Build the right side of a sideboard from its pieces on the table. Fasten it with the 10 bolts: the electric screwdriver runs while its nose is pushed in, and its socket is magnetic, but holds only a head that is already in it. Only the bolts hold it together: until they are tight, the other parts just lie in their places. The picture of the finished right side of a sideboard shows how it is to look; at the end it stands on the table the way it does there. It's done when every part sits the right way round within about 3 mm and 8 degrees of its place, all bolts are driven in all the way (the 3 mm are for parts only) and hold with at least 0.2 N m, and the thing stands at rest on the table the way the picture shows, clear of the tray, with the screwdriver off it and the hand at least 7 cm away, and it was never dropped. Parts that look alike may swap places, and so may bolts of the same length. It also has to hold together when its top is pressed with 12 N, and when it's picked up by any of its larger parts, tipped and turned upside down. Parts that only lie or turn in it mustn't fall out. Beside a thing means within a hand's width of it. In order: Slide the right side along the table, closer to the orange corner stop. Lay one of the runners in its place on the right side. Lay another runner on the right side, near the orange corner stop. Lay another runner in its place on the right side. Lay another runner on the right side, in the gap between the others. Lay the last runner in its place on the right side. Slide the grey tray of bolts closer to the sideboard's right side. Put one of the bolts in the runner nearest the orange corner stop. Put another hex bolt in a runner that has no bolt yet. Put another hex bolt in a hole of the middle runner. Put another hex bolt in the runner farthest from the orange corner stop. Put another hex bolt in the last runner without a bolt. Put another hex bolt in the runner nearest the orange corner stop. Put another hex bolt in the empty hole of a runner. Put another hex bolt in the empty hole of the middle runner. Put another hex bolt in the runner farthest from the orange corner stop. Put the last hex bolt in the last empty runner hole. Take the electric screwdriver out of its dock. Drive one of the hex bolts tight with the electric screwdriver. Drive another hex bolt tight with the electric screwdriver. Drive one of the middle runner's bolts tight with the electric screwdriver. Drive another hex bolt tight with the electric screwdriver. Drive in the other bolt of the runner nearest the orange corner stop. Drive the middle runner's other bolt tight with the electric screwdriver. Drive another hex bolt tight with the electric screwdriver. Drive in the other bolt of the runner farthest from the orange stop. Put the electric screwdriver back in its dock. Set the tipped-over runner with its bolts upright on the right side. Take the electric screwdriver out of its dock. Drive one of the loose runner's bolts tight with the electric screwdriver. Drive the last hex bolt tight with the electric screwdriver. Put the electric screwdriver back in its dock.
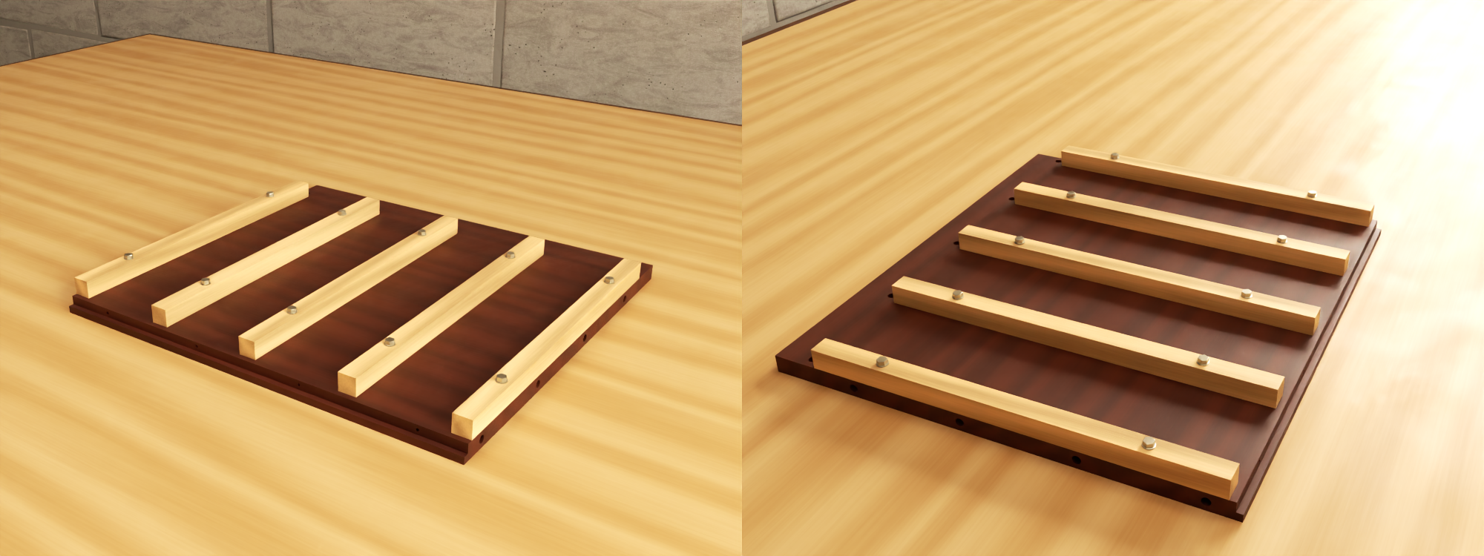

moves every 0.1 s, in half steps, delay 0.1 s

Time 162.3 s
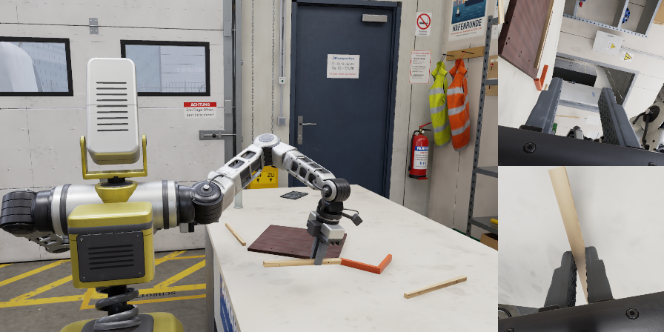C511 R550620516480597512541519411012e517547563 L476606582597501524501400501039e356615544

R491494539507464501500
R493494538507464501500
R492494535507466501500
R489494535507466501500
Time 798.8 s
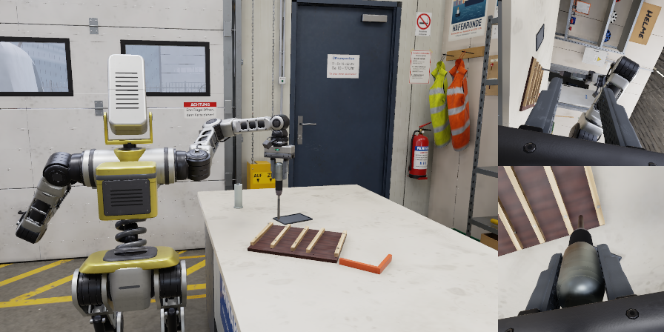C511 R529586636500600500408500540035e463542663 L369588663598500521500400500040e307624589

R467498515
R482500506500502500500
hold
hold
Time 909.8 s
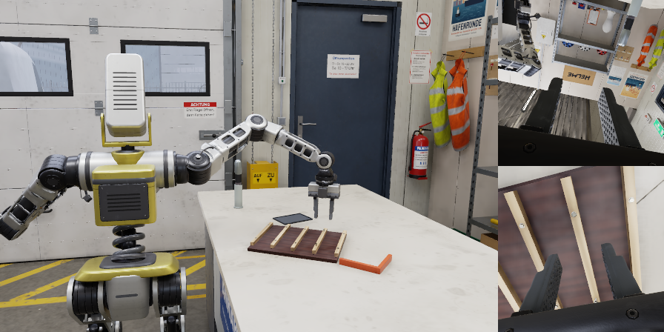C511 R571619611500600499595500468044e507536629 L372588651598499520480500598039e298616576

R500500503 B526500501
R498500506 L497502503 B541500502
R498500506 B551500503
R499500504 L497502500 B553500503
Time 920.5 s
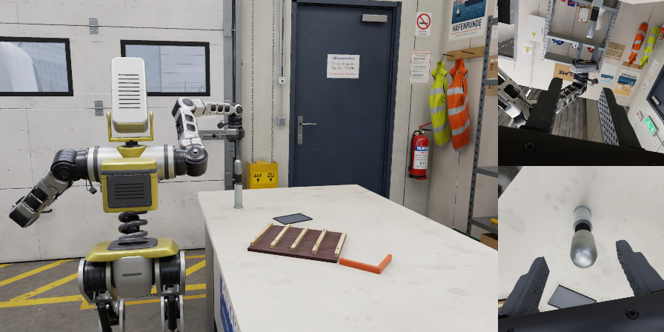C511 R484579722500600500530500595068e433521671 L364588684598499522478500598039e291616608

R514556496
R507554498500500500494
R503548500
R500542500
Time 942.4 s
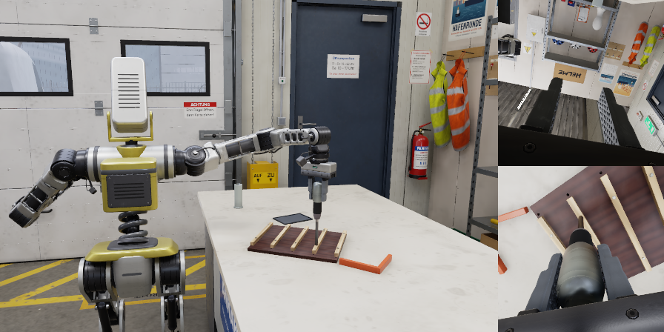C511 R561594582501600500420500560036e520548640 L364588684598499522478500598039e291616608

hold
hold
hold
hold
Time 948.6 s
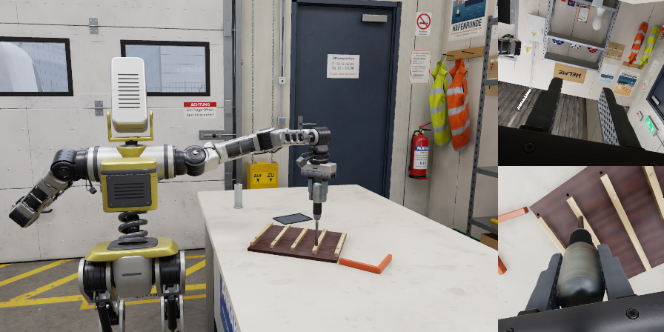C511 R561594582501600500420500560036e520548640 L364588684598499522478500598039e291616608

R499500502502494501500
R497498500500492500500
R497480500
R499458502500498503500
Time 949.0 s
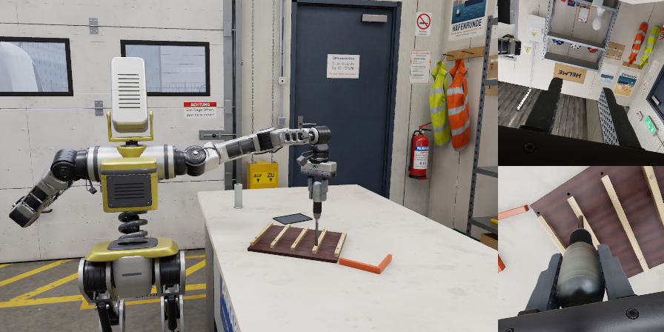C511 R561593582501600500418501557036e520548640 L364588684598499522478500598039e291616608

R502460510500496503500e497484497
R506484521500492500500
R514496537498486499500
R520498555500482500500
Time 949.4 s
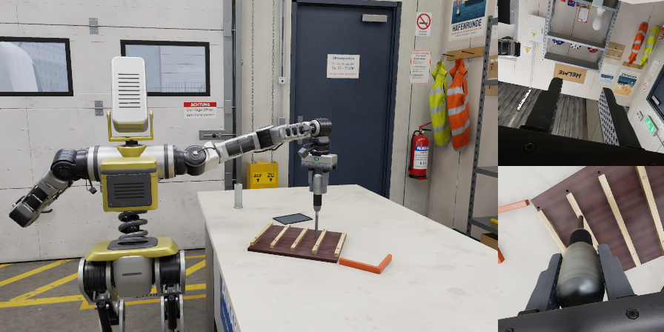C511 R562587584500600501416500554036e519546640 L364588684598499522478500598039e291615608

R524496571501476498500
R527496584500472500500
R528496590500470500500
R528496590500470500500e479484526
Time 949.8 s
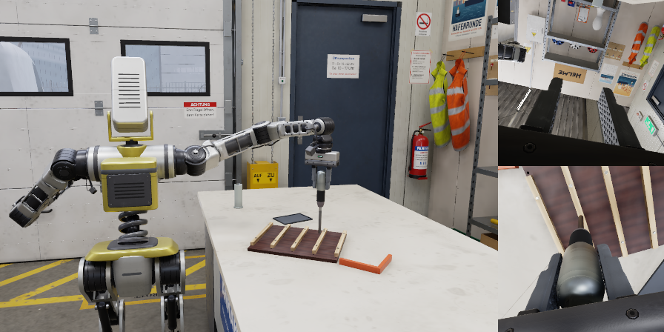C511 R567587599500600500408500539036e515542648 L364588684598499522478500598039e291615608

R525496580500472500500
R521496569501476498500
R517498549503482500500
R510498532502488501500
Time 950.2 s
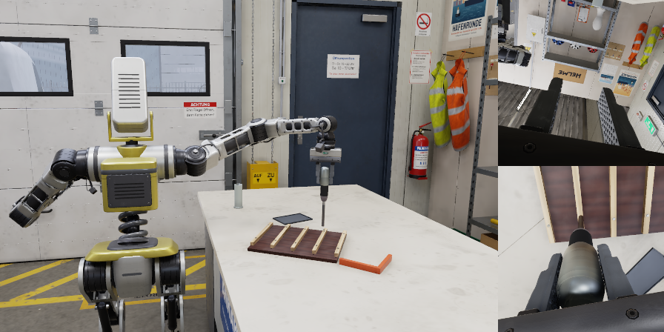C511 R572587615500600500402500520036e511540653 L364588684598499522478500598039e291616608

R505498517500494500500
hold
hold
hold
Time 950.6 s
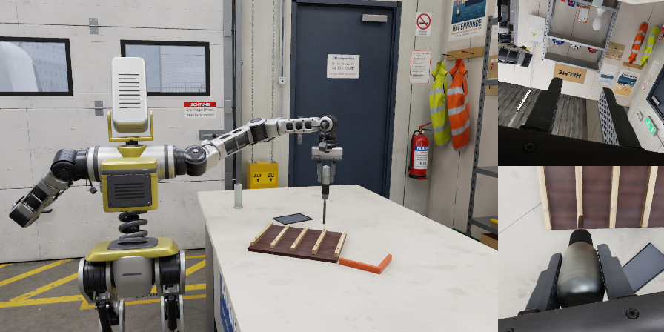C511 R574587622500600500401500513036e510540653 L364588684598499522478500598039e291615608

hold
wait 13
R500500497
R499504494
R499508492
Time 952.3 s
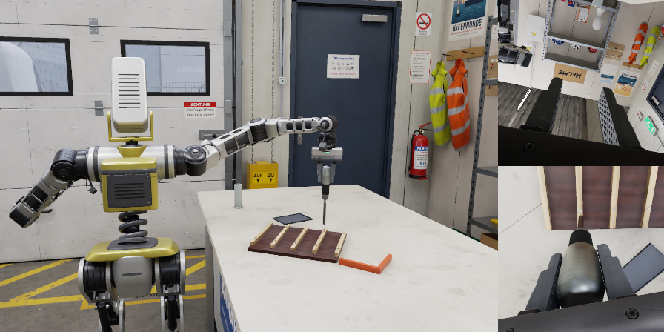C511 R574587621500600500401500513036e510540653 L364588684598499522478500598039e291616608

R498506493
R498506493
R498506493
R498506493
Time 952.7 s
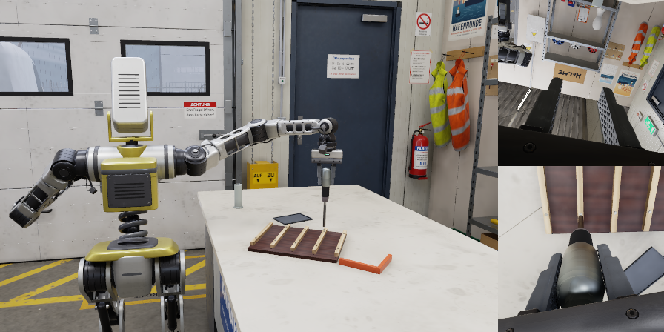C511 R574589620500600500401500513036e511541653 L364588684598499522478500598039e291616608

R500506497
R500504500
R500502500
R500502500
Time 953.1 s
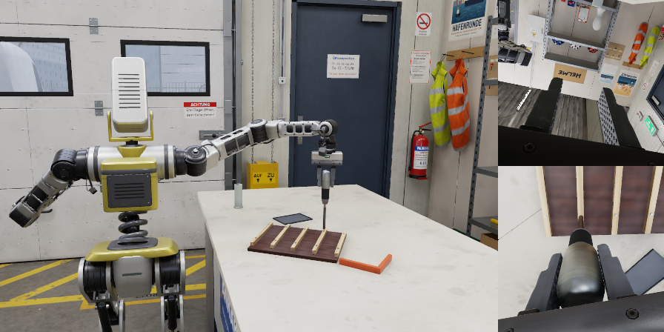C511 R574591619500600500401500513036e511541653 L364588684598499522478500598039e291616608

hold
R499502502
hold
R500496500
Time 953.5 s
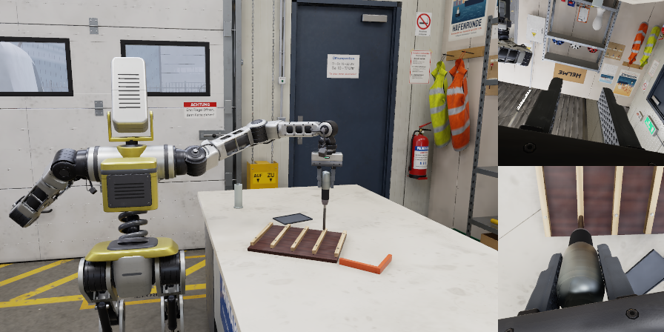C511 R574591619500600500401500513036e511542653 L364588684598499522478500598039e291616608

hold
hold
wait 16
R498502499
R498508499
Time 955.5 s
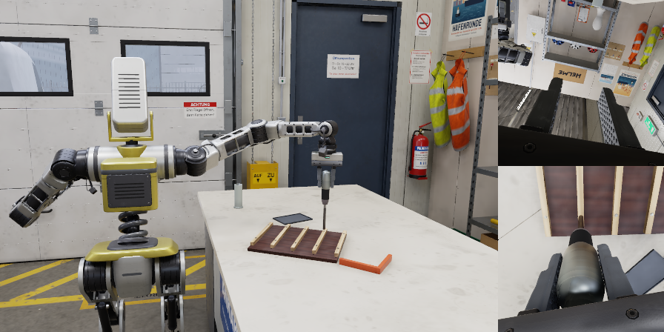C511 R574591619500600500401500513036e511541653 L364588684598499522478500598039e291616608

R500512500
R500514500
R500514500
hold
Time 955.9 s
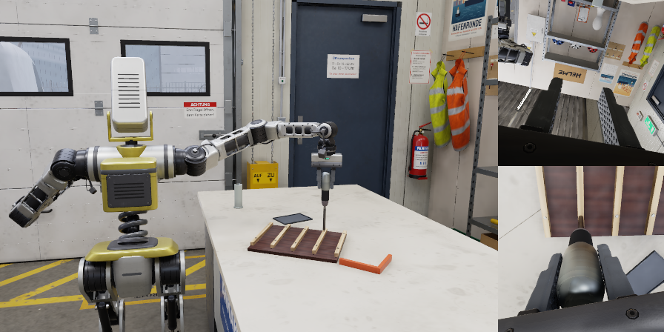C511 R574592619500600500401500512036e511542654 L364588684598499522478500598039e291615608

hold
R501510498
R501512498
hold
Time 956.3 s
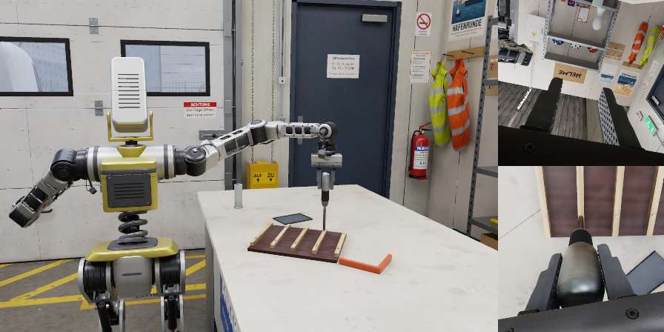C511 R574593619500600500401500512036e511542654 L364588684598499522478500598039e291616608

R500512500
hold
hold
hold
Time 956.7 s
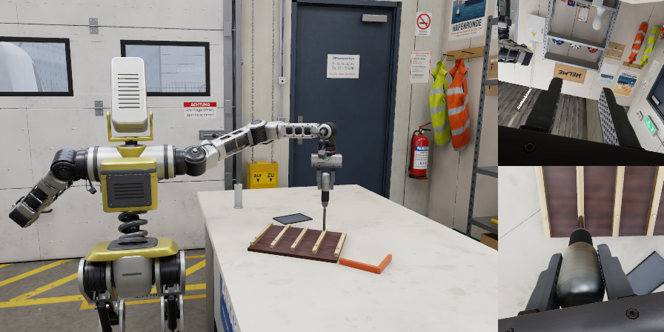C511 R574593619500600500401500512036e511542654 L363588684598499522478500598039e291616608

hold
hold
Re509540508
R501512498
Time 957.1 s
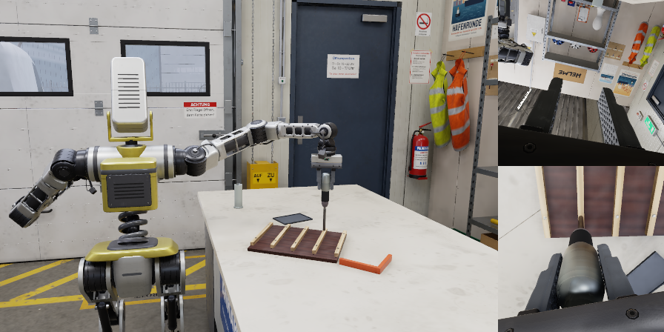C511 R574593619500600500401500512036e511542654 L364588684598499522478500598039e291616608

R501512498
hold
hold
hold
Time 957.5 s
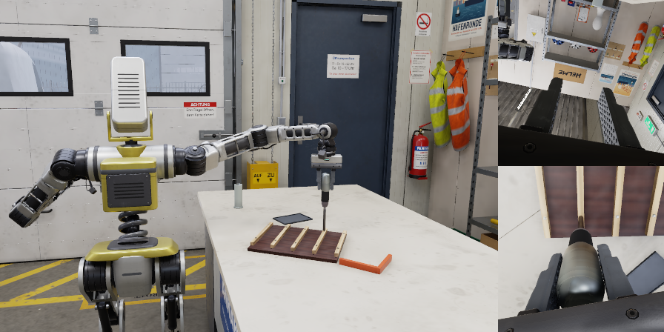C511 R574593619500600500401500512036e512547655 L363588684598499522478500598039e291615608

R501512498
hold
hold
R500512500
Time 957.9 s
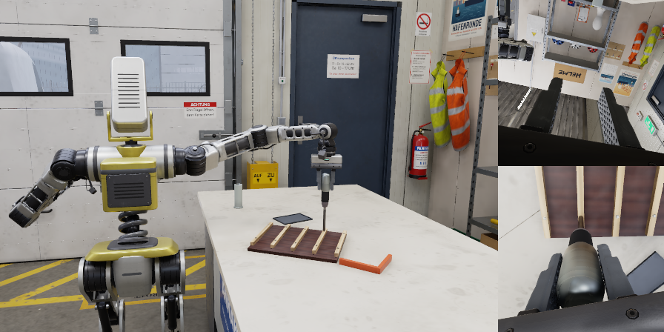C511 R574593619500600500401500512036e512547655 L363588684598499522478500598039e291615608

R500512500
hold
R501512498
hold
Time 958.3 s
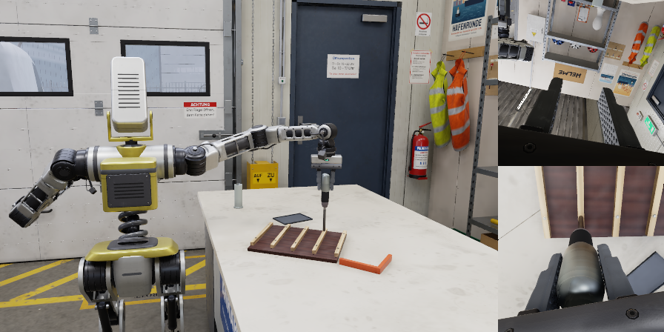C511 R574594619500600500401500512036e512547655 L363588684598499522478500598039e291615608

hold
R501512498
hold
hold
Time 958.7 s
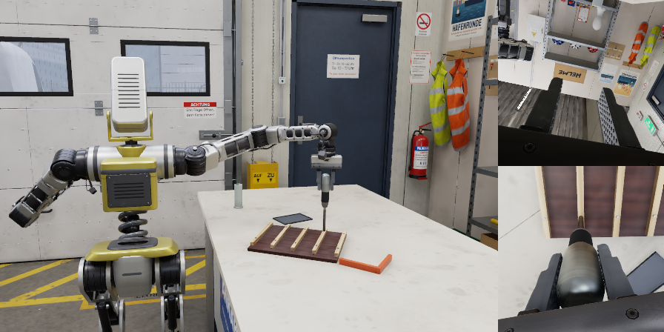C511 R574594619500600500401500512036e512547655 L363588684598499522478500598039e291615608

hold
hold
hold
R500512500
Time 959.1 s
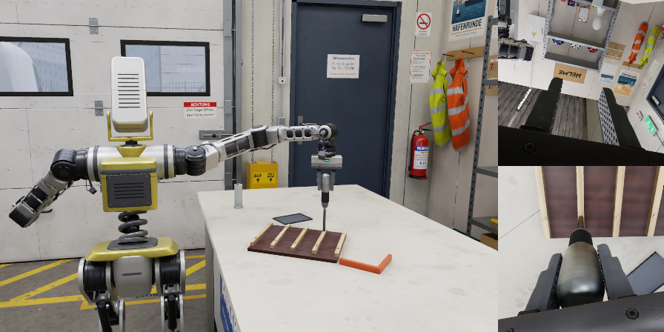C511 R574594619500600500401500512036e512547655 L364588684598499522478500598039e291615608

hold
hold
R501512498
hold
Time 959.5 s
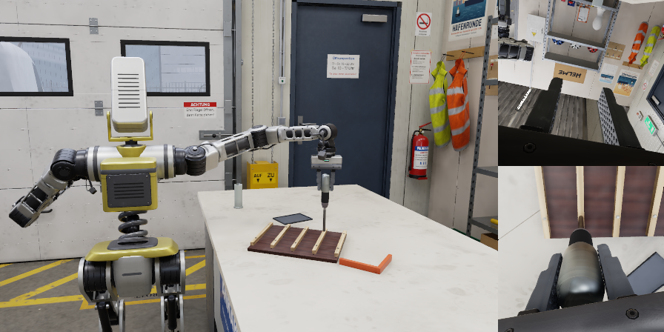C511 R574594619500600500401500512036e512547655 L363588684598499522478500598039e291615608

hold
hold
hold
hold
